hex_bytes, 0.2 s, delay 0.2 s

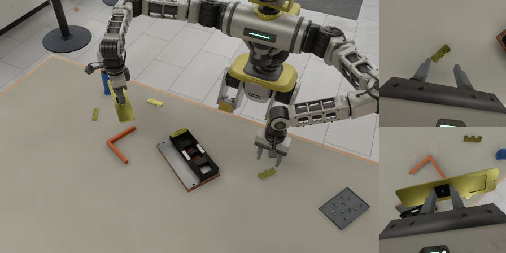R -253 841 923, -1 100 1, -34 -1 94, 33. L 277 959 727, 1 100 0, -88 1 47, 56. Base. Camera 1799, 0 74 68, 100 0 0

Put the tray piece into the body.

6F06228F87F47FE79CCA38047D784E8027FFA85A03800800800
